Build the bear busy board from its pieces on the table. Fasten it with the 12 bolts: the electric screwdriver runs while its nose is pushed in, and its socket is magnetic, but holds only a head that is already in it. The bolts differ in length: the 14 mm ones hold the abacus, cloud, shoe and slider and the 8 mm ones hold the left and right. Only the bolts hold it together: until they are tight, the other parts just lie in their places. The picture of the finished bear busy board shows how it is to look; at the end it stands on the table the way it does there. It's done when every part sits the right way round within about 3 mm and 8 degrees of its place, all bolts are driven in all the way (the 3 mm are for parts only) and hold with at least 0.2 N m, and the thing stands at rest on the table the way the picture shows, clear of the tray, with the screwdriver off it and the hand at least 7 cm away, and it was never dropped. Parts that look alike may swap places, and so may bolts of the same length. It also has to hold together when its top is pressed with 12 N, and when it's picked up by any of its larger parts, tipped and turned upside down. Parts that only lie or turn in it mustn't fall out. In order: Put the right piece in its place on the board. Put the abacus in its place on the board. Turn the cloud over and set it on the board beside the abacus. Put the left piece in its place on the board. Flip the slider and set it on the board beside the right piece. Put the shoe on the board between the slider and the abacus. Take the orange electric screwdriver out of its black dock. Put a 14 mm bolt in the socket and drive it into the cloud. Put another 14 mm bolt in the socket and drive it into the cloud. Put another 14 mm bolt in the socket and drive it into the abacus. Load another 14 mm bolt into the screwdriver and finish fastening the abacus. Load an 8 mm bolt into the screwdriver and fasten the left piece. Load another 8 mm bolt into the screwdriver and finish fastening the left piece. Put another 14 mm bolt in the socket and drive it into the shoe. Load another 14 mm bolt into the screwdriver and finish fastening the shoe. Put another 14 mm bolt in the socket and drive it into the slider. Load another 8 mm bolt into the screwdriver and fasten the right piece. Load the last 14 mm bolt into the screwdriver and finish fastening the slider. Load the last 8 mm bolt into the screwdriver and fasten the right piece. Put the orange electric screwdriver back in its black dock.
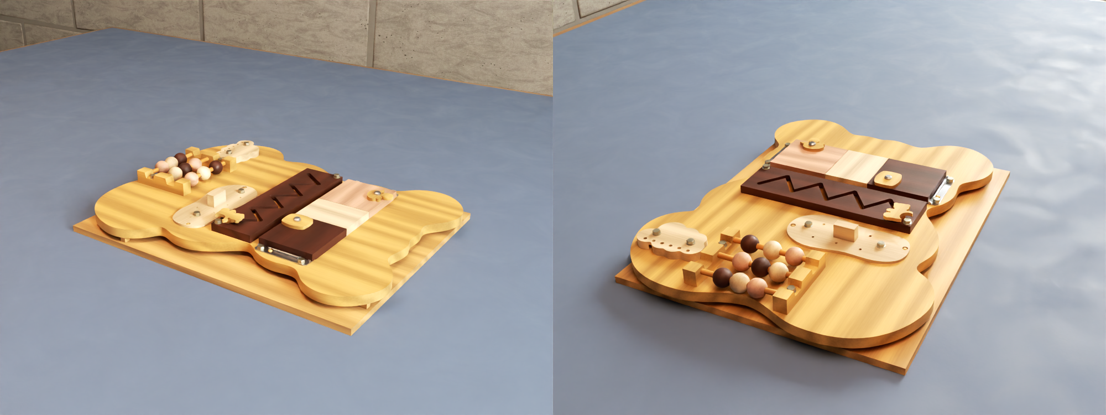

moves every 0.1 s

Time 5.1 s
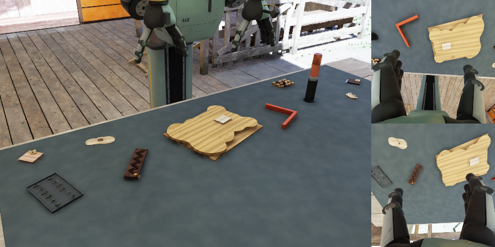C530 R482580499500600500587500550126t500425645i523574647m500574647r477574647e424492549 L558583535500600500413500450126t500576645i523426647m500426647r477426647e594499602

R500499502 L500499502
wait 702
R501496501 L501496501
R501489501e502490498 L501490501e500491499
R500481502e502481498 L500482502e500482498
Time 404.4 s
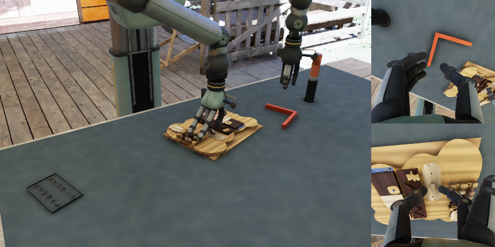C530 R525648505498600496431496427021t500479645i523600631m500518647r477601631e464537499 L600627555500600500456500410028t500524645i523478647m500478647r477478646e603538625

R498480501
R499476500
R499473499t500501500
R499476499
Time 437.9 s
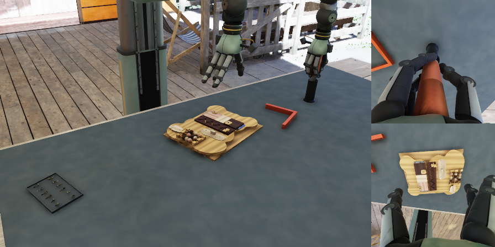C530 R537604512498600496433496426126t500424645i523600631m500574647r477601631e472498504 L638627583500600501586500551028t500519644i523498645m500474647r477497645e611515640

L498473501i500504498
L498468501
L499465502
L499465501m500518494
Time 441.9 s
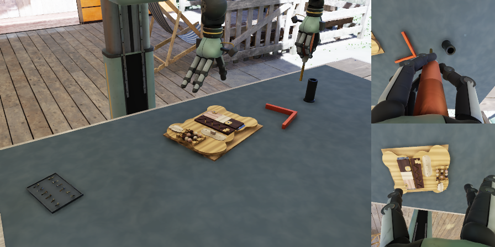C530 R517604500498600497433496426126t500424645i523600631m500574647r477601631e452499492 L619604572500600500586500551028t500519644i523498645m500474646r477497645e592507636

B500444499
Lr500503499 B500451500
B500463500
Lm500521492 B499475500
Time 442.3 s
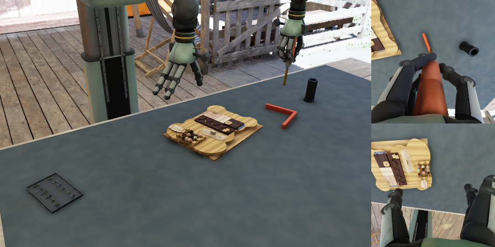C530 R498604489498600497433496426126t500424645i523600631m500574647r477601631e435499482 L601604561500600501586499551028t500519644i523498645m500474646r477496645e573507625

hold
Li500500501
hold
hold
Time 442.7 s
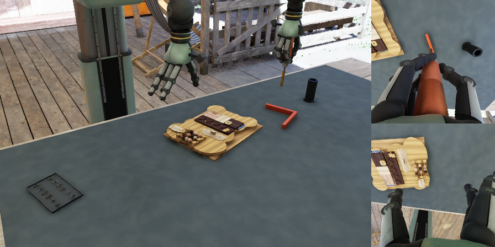C530 R497604489498600496433496426126t500424645i523600631m500574647r477601631e432499481 L600605561500600500586500551028t500519644i523498646m500474646r477496645e571507624

hold
hold
hold
hold
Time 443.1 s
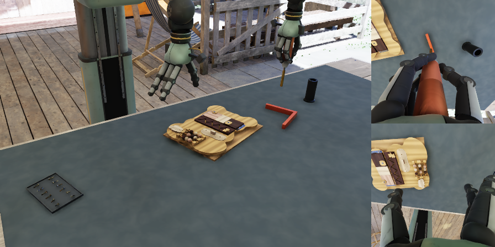C530 R496604489498600497433496426126t500424645i523600631m500574647r477601631e432499481 L599604560500600500586500551028t500519644i523498646m500474646r477496645e571507624

hold
hold
hold
hold
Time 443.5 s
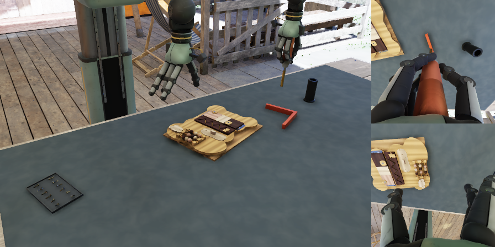C530 R497604489498600496433496426126t500424645i523600631m500574647r477601631e432499481 L599605561500600500586500551028t500519644i523498646m500474646r477496645e571507624

hold
Lr500503499
hold
hold
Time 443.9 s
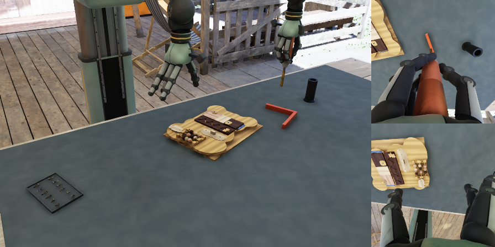C530 R497604489498600496433496426126t500424645i523600631m500574647r477601631e432499481 L599604560500600500586500551028t500519644i523498646m500474646r477496645e571507624

hold
hold
hold
hold
hold
hold
hold
hold
hold
hold
Lr500502500
hold
Lt500478489i500501499m500523491r500504499
hold
Li500501500
Lr500503499
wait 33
Lr500502499
hold
hold
Lt500478490i500499500
hold
hold
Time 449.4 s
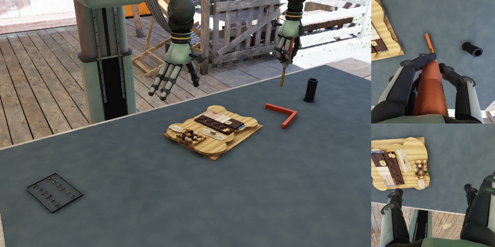C530 R497604489498600496433496426126t500424645i523600631m500574647r477601631e432499481 L599604560500600500586500551028t500518644i523498646m500473646r477496646e571507624

Li500501500
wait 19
Lr500502500
hold
hold
Lr500503499
hold
Li500499500
hold
hold
Li500501500
hold
hold
hold
hold
hold
Li500499500
R497499500500501500500t500502500i500502498m500499499r500501499 L497497499
R492503495500510499500t500506500m500495499 L491497494499500501500
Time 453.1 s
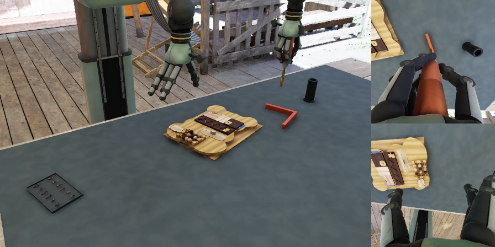C530 R496604489498600496431496428126t500425645i523600632m500573647r477601631e432499481 L599604560500600500586500551028t500518644i523497646m500473646r477496646e571507624

R485507490500520499500t500509500m500492500 L483498487498500503500i500501500
R477511485500531499500t500510500m500490500r500502498 L474497478497500504500
R472514481499540498500t500511500i500503497m500490500 L467496471497500505500
R468516480499545498500t500509500m500489500 L462497467496500506500i500500501
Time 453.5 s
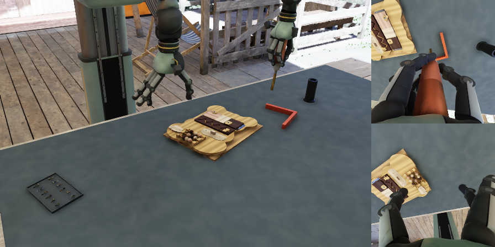C530 R486610481498600497404497471106t500437645i523599632m500561647r477600631e423504475 L587604549493600496586508551028t500518644i523498647m500473646r477496646e571507620

R467516482500545498500t500507500m500489500 L461499468496500506500
R468515482500545498500t500506500m500489500 L463498469496499506500i500500499e501499481
R469514482499544498500t500506500m500489500 L464497469496499506500i500500499
R469514482500544499500t500507500m500488496 L464496469495500506500
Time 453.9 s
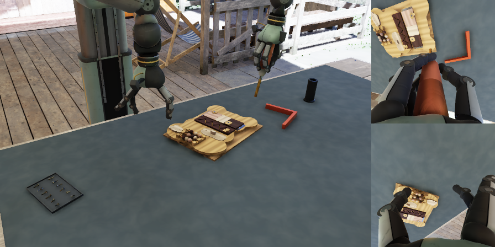C530 R473617473499600497407500538086t500444645i523599632m500548647r477600632e409513468 L570604535484598490584518551028t500518644i523498646m500473646r477496646e572508613

R470514482500545499500t500508499m500488491e473514493 L463498469495500506500
R470515482500545499500t500508499m500488487 L463498468496500506500e499502477
R471516482500545498500t500509498m500490487 L463497469496500506500
R470516481500545498500t500509495m500490492 L464495468495500506500
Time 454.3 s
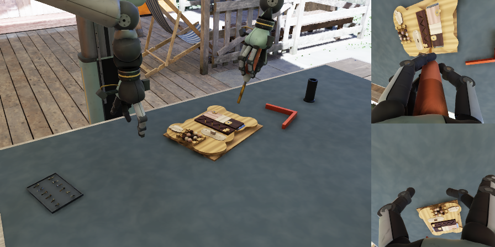C530 R460624465500600498453502588062t500453644i523599632m500532633r477600632e395520466 L554604521476596484582529549028t500518644i523497646m500473646r477496646e571509604

R467516482500545499500t500509492m500490496 L462497468496500507500
R467515481500545499500t500509489m500490499 L462497468496500507500
R468516481500545499500t500510488m500489500e473513502 L462497468496500506500e496505474
R469516481500545499500t500510491m500489500 L462497469495500506500
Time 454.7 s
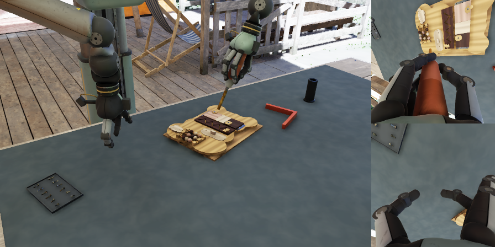C530 R446631457500600498520502598037t500466632i523599632m500521631r477600632e382526465 L538603507466592479579540547027t500518644i523497646m500473646r477496646e570512594

R468516480500546499500t500509495m500493500 L461498467495499506500
R468515481501544498500t500507499m500495500 L463500468496499506500
R468514479501545499500t500506500m500496500 L464498467496500506500e491508471
R469515480500545499500t500507501 L464498468496500506500
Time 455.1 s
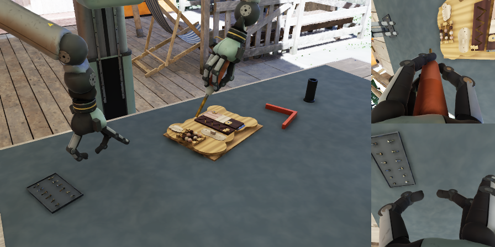C530 R433638448501600499577500564022t500474629i523599632m500514631r477600632e371532468 L521603492458587474574549545027t500518644i523497646m500473646r477496646e567515583

R471516481500545499500t500509500 L463499467495500506500
R470516481501545499500t500511500 L463500467495500506500
R471515481501544499500t500501499m500497499e489509505 L464498467496499506500e485510471
R475516484500538500500t500500498i500501499m500496498r500499500 L464499468496499506500i500500501
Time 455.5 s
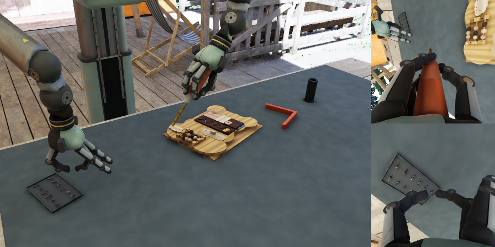C530 R420646439502600500600498501013t500481629i523599632m500511630r477600632e363536470 L505603477450581469569559543027t500518644i523497646m500473646r477496646e561520571

R480517488500529500500t500499498i500499501r500498502 L464500470495500506500
R488518494500517500500t500501499i500498502r500497502 L464500470495500506500
R495517498500507500500i500498501r500498501 L465497470496500505500
R499510501500502500500i500498501 L472497477497499504500
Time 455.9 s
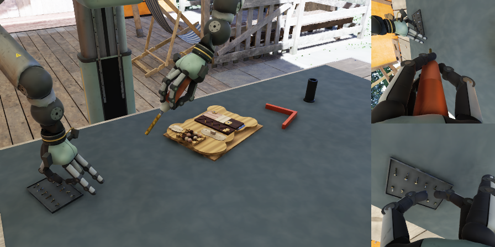C530 R415654436501600500598499479010t500481628i523596635m500509629r477593637e363541472 L489603463444575465564567539027t500518644i523497647m500473646r477496646e553526560

R500503502t500501500i500499501r500501499 L482497485497499503500e488504486
Rt500501500i500495503r500503498 L491497494498500502500i500500499
R501498502
Rt500501500i500497502
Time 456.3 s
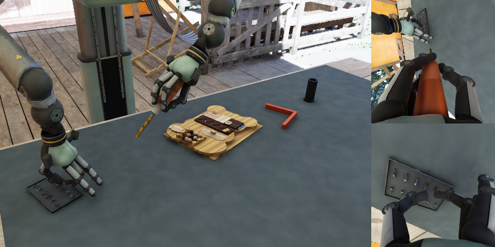C530 R415654436501600500598499479009t500481628i523591638m500509629r477594637e364541472 L485603460442573463562569538027t500518644i523497646m500473646r477496646e550527557

Ri500497502
hold
Rt500501500 Li500500501
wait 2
Rt500504501i500513490m500503502r500508493
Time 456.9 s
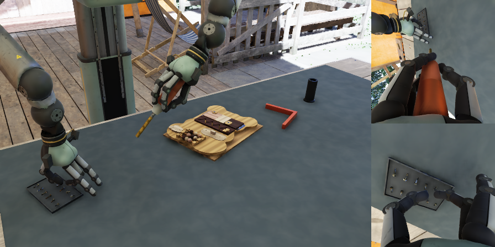C530 R415654436501600500598499479008t500483628i523589639m500509629r477595636e364541472 L485603460442573463562569538027t500518644i523497647m500473646r477496646e550527557

hold
Ri500512491
Li500500499
Rm500501500
Rr500503497
hold
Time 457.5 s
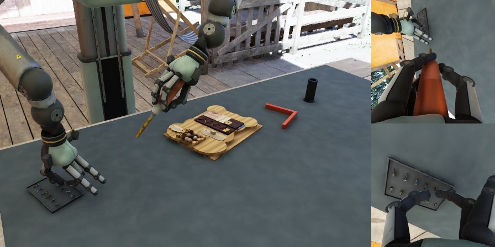C530 R415654436501600500598499479008t500486629i523603629m500512631r477600631e364541472 L485603460442573463562569538027t500518644i523497647m500473646r477496646e550527557

Rr500503497
Li500500501
Rr500504496
hold
hold
hold
hold
hold
Li500500499
hold
hold
hold
hold
Li500500501
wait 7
Li500500499
hold
hold
hold
hold
Li500500501
hold
hold
hold
hold
hold
hold
Li500500499
hold
hold
hold
hold
Li500500501
hold
hold
hold
R499499502
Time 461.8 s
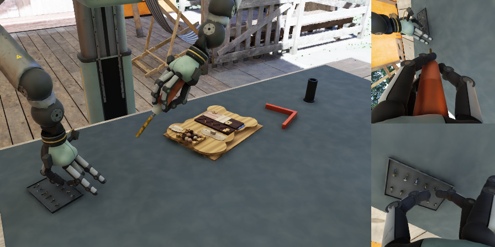C530 R415654436501600500598499479008t500486629i523603629m500512631r477600631e364541472 L485603460442573463562569538027t500518644i523497647m500473646r477496646e550527557

R496501503
R492503504499501499500
R490504504 Li500500499
R490504503
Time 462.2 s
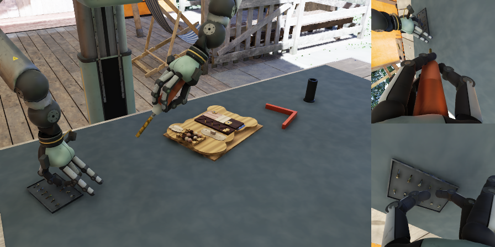C530 R412656437502600499598498478008t500486629i523603629m500512631r477600631e360541473 L485603460442573463562569538027t500518644i523497647m500473646r477496646e550527557

R494502502
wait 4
Li500500501
hold
hold
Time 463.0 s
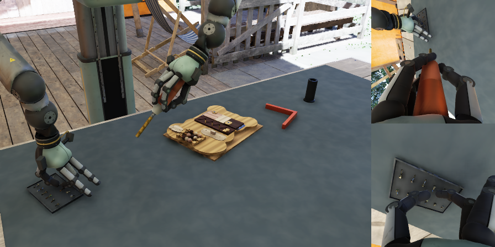C530 R411657437502600499598498478008t500486629i523603629m500512631r477600631e359542474 L485603460442573463562569538027t500518644i523498647m500473646r477496646e550527557

hold
hold
hold
hold
hold
hold
hold
Li500500499
hold
hold
hold
Li500500501
hold
hold
hold
hold
Li500500499
hold
hold
hold
hold
hold
Li500500501
hold
hold
hold
hold
Lt500480491
hold
hold
hold
hold
hold
hold
hold
hold
Li500501499
hold
hold
hold
hold
hold
Li500500501
hold
Li500501500
hold
Li500500499
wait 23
Lr500503499
Li500499501
hold
hold
hold
Li500500499
hold
hold
Li500500501
hold
hold
hold
hold
hold
hold
hold
Li500500499
hold
Lr500502499
hold
hold
hold
Li500500501
hold
hold
hold
Li500500499
hold
hold
hold
hold
hold
hold
hold
hold
hold
hold
hold
hold
hold
hold
hold
hold
hold
hold
Li500500501r500501500
hold
hold
hold
hold
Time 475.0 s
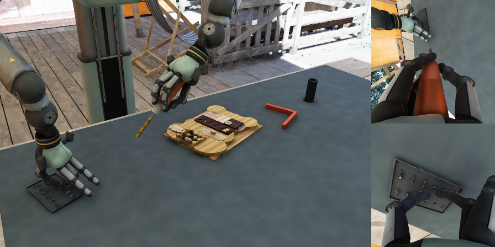C530 R411657437502600499598498478008t500486629i523603629m500512631r477600631e359542474 L485603460442573463562569538027t500518644i523498646m500473646r477497646e550527557

Li500500499
Lr500501499
hold
hold
hold
hold
hold
Li500500501
hold
hold
Li500501500
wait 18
Li500501499
hold
hold
hold
hold
hold
hold
hold
hold
hold
hold
hold
hold
hold
hold
hold
R500500502
R500505502500501501500 Lr500500501
R500510502
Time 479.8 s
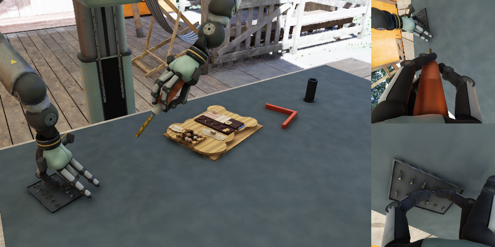C530 R411659438501600499597498477008t500486629i523603629m500512631r477600631e360542474 L485603460442573463562569538027t500518644i523498646m500473646r477497646e550527557

R500511502 Li500500501
R500509502 Lr500501499
R500508502 Li500500499
Li500500499
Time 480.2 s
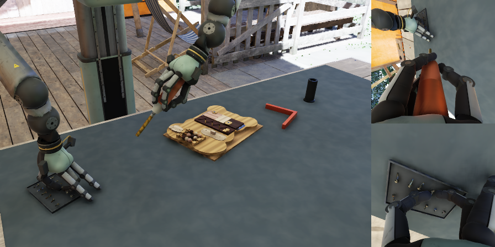C530 R411661438501600499597498477007t500487627i523603629m500511629r477600631e362544474 L485603461442572463562569538027t500518644i523498646m500473646r477497646e550527557

Rm500500501r500502498
Rt500501500i500498502m500497499r500500499
Rt500502500i500494505m500495498r500496503
Ri500492506m500495499r500494505
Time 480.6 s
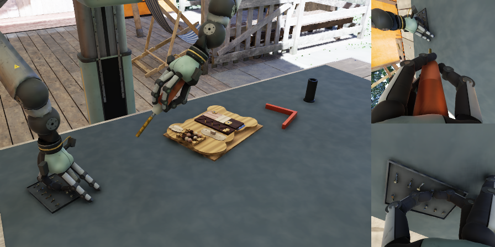C530 R411661437502600499597498477002t500489625i523600632m500508627r477598633e362544474 L485603461442573463562569538027t500517644i523498646m500473646r477497646e550527557

R499504502i500493506r500494505
Ri500494505r500493505
R498505503t500501502i500494505m500498501r500493505
R498506503i500493505m500498500
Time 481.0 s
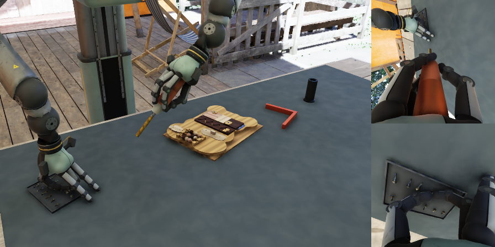C530 R412661437503600498597497477000t500490625i523597634m500506627r477596635e362544474 L485603461442573463562569538027t500517644i523498646m500473646r477497646e550527557

Ri500492506
Rt500502502
Ri500493505 L500499500
hold
